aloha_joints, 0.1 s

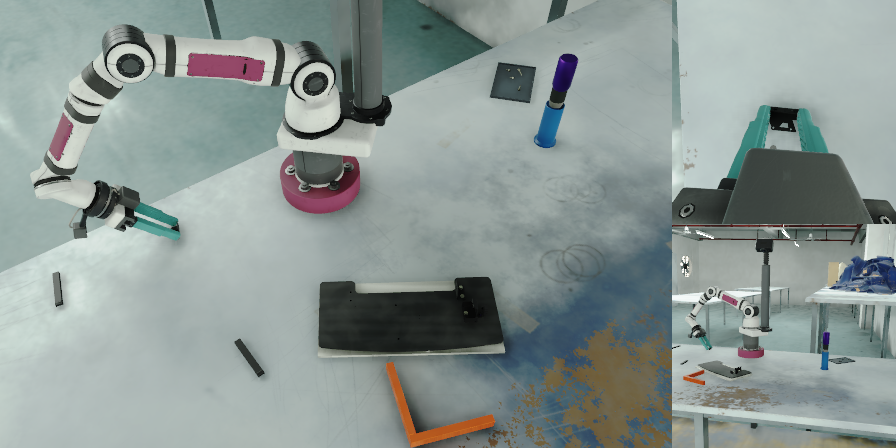R joints 58 63 78 -27 95 153, 181 -269 15, -32 56 -77, 87 49 0, 29. Camera 812 264 857, -63 -18 -76, -21 98 -6
[1.005, 1.100, 1.363, -0.471, 1.650, 2.678, 0.37]

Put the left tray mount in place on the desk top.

[1.005, 1.082, 1.371, -0.477, 1.663, 2.673, 0.28]
